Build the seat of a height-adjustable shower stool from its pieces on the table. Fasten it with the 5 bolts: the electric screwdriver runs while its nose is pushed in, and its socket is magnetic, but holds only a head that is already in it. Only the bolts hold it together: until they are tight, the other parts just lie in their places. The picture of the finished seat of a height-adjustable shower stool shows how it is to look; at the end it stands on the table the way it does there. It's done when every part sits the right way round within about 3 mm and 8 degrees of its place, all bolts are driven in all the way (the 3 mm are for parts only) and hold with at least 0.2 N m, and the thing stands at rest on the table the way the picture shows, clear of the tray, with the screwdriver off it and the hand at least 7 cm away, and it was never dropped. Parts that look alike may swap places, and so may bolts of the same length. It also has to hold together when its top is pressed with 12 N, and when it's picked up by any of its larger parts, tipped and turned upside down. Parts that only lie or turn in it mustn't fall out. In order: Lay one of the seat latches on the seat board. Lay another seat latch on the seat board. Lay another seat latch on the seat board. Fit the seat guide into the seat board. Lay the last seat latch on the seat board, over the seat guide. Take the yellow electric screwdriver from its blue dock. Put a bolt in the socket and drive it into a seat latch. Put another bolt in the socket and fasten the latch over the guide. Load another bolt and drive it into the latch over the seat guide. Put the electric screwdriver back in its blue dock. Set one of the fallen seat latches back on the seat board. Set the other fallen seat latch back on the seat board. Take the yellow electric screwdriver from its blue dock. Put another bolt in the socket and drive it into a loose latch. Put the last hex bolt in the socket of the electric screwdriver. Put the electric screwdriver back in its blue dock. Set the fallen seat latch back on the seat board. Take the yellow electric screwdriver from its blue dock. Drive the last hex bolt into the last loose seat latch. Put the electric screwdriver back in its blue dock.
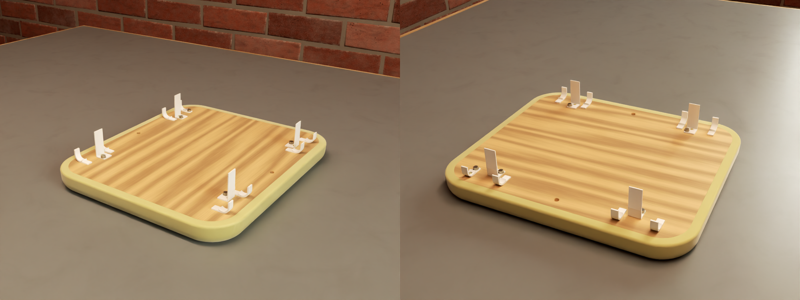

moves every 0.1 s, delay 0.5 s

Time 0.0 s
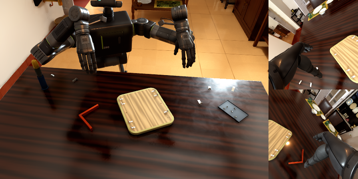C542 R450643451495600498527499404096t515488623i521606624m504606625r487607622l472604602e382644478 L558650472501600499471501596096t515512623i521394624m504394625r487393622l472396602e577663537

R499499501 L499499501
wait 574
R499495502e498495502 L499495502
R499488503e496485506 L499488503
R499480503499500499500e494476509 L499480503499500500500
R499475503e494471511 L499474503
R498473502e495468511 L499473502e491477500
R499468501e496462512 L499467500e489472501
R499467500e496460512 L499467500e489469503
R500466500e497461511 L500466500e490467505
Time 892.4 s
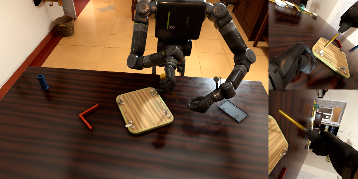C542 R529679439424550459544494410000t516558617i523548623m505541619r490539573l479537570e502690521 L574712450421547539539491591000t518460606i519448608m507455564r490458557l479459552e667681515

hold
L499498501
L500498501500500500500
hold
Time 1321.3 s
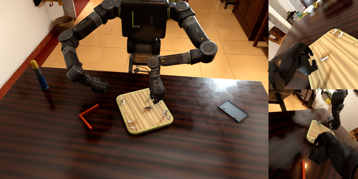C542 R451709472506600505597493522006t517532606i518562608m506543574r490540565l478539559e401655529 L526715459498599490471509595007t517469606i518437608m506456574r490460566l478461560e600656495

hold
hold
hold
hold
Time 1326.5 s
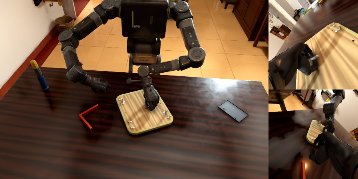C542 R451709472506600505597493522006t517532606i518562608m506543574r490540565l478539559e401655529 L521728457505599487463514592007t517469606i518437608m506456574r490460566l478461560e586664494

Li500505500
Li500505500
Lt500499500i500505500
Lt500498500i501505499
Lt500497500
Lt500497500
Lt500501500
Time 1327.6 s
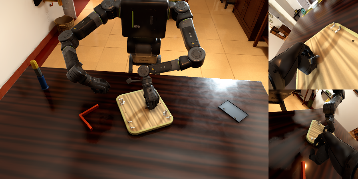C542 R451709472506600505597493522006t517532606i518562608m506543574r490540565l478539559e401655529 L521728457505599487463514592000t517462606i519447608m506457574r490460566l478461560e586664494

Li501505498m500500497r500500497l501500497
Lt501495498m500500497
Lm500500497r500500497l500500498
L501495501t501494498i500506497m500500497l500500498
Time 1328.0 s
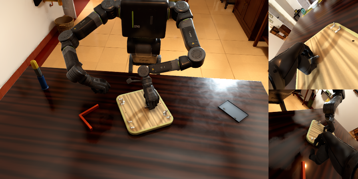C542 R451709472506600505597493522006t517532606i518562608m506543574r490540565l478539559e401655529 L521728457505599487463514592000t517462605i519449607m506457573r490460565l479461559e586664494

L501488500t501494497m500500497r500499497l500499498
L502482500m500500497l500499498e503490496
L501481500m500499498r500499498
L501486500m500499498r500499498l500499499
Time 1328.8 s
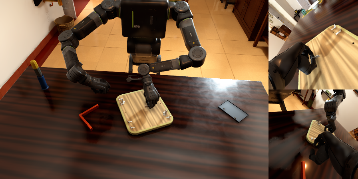C542 R451709472506600505597493522006t517532606i518562608m506543574r490540565l478539559e401655529 L521724457505599487463514592000t518461606i519449608m506456565r490460558l479460552e587662493

hold
hold
hold
hold
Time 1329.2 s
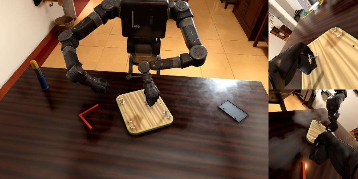C542 R451709472506600505597493522006t517532606i518562608m506543574r490540565l478539559e401655529 L521720457505599487463514592000t518461606i519450608m506455563r490458556l478459551e587660493

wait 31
Li501506496
hold
hold
hold
hold
hold
hold
hold
hold
hold
hold
hold
hold
hold
hold
hold
hold
hold
hold
hold
hold
hold
Lt500494497
hold
hold
Lt501494497
hold
hold
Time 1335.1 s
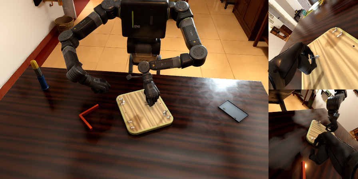C542 R451709472506600505597493522006t517532606i518562608m506543574r490540565l478539559e401655529 L521720457505599487463514592000t518461606i519450608m506455563r490457556l478459551e587660493

hold
hold
hold
hold
hold
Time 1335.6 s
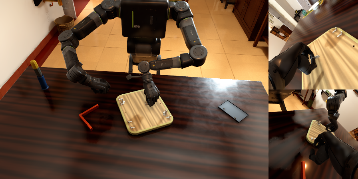C542 R451709472506600505597493522006t517532606i518562608m506543574r490540565l478539559e401655529 L521720457505599487463514592000t517461606i519450608m506455563r490457556l478459551e587660493

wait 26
R504496501498498498500 L499497501502502502500
R508492501495495495500 L495495501506504503500
R511488501492493492500 L492492502509507504500
R514486501490491490500 L488491503511509506500
R516486501488490489500 L487490503512511508500
R518486501488490489500 L487490503512512508500e507491498
R517485501489490489500 L487490503510511509500
R516484500489490488500 L486490503509511510500
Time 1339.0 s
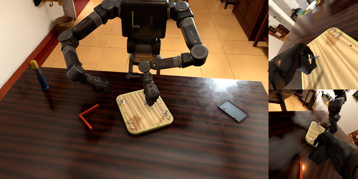C542 R453707471511599501596489527006t517532606i518562608m506543574r490540565l478539559e401655529 L519719457502600493466508594000t517461606i519450608m506455563r490457556l478459551e588660493

R515485500489490488500 L487491503509512511500
R516485500488490489500 L487490503508512511500
R517485500488490489500 L486489503507511512500
R516486500489490489500 L485489504505511513500
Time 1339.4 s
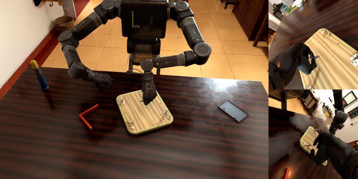C542 R460702471527595487588480543006t517532606i518562608m506543574r490540565l478539559e400657531 L514715459492599510482489598000t517461606i519450608m506455563r490457556l478459551e591657492

R516486500489490489500e505503496 L485489504504511514500
R516487500488490489500 L486489504503511514500
R517490499489490489500 L486488504502510515500
R518495498491491491500 L486489504500509516500e507505505
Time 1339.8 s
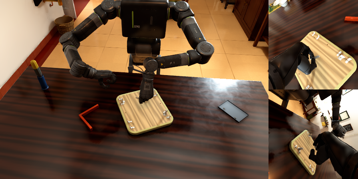C542 R467696470545586477577475559006t517532606i518562608m506543574r490540565l478539559e401659531 L507711460480595525501475597000t517461606i519450608m506455563r490457556l478459551e594656493

R518501496494495494500 L486489504499508516500
R517507496497498497500 L486488504498507516500
R512508497 L485489505497505517500
L485489506496504516500
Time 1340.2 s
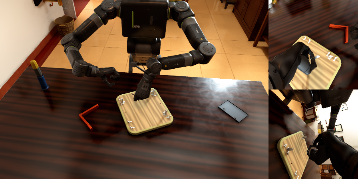C542 R475690469562573472563475574006t517532606i518562608m506543574r490540565l478539559e403661530 L500707462467588534522472593000t517461606i519450608m506455563r490457556l478459551e596657494

R501500501 L488491506496503513500
L491494504497502509500
L495496502498501506500
hold
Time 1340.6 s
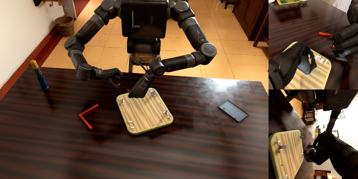C542 R482691467570566472555476580006t517532606i518562608m506543574r490540565l478539559e407664527 L493702463451579538538481590000t517461606i519450608m506455563r490457556l478459551e599660496

hold
hold
hold
hold
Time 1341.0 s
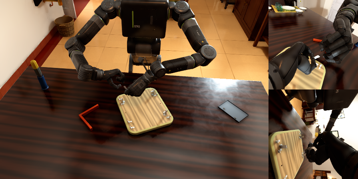C542 R483692467569566471556476580006t517532606i518562608m506543574r490540565l478539559e408665527 L488699465440572536545492589000t517461606i519450608m506455563r490457556l478459551e600664499

hold
Lt502494497
hold
hold
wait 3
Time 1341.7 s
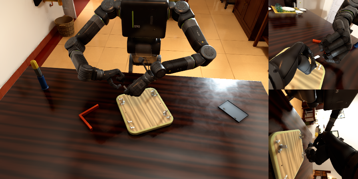C542 R483692467569566471556476580006t517532606i518562608m506543574r490540565l478539559e408665527 L488699465439571536545493589000t517461606i519450608m506455563r490457556l478459551e600665499

hold
hold
hold
hold
hold
hold
hold
hold
hold
hold
Lt501494497
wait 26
R504501500500500501500
R510505499500500503500
R514508498501500503500
R513509498
R508507499
hold
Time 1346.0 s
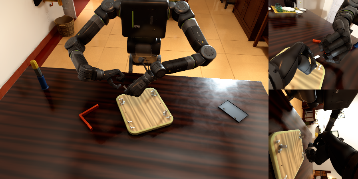C542 R483692467569566471556476580006t517532606i518562608m506543574r490540565l478539559e408665527 L488699465439571536545493589000t518461606i519450608m506455563r490457556l478459551e600665499

R501500501
hold
hold
hold
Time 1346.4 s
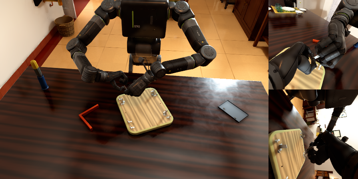C542 R487695466567568472556477579006t517532606i518562608m506543574r490540565l478539559e411666524 L488699465439571536545493589000t518461606i519450608m506455563r490457556l478459551e600665499

Rt500503500i500497500
Rt500505500i500495500 L500499501
hold
Ri501495500
Ri501495500
Rt500499500i501495500
Rt500498500i500500499
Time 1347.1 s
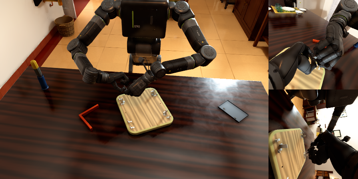C542 R488696466567568472556477579005t518533606i518561608m506543574r490540565l478539559e412667524 L488699465439571536545493589000t518461606i519450608m506455563r490457556l478459551e600665499

Rt500501498i500499498m500500499r500500499l501500499
Rt501506497i501495497m500500497r500500497l501500497
Rt501507497i501494498
Rm500500497r500500497l501500497
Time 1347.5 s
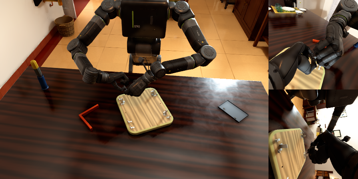C542 R488696466567568472556477579000t517537607i519555608m506543574r490540565l478539559e412667524 L488699465439571536545493589000t518461606i519450608m506455563r490457556l478459551e600665499

Rm500500497r500500497
Rt500506498i500496498m500500497l501501498
Rm500500497r500500497l500500498
Ri501495498m500500497l500500498 Lt501494498i501505497
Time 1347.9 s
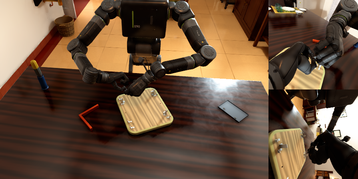C542 R488696466567568472556477579000t518538605i520552606m506543573r490540564l479539558e412667524 L488699465439571536545493589000t518461606i519450608m506455563r490457556l478459551e600665499

Rm500500497r499501497l500500498 Lt500497499i500502499
Rm500500497l500501498 Lt500501500i500499500
Rt501506497
Rm500501498r500501499l500501499 Lt501502500i500499500
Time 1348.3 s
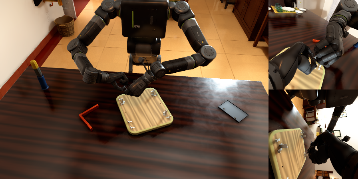C542 R488696466567568472556477579000t518538606i519551607m506544569r491540561l480539555e412667524 L488699465439571536545493589000t518461606i519450608m506455563r490457556l478459551e600665499

Rl500501499 Lt501502500i500498500
Rm500501499r500502499 Lt500504500i499496500
Rl500501499 Lt500509500i499488500m500501505r500502504l500500503
Lt499510500i498487500m500502507r500501504l500501503
